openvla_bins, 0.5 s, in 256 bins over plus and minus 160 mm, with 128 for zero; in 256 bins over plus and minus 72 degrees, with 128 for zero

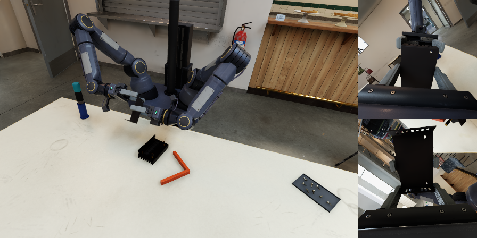R -179 -95 868, 94 23 -25, 20 20 96, 74. L -180 -39 855, -94 -23 24, 20 20 96, 77. Base. Camera 1420, 6 -82 -57

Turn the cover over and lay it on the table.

128 128 128 128 128 129 213 129 128 128 128 128 128 159 128 128 128
